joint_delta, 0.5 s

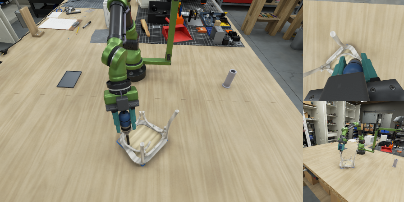R joints 4 24 8 86 -12 56 -29, 536 38 209, 38 11 -92, 27 -96 0, 38. Camera 835 110 656, -68 1 -73, -2 100 3

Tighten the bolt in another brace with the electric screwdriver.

R511419555586540501390491
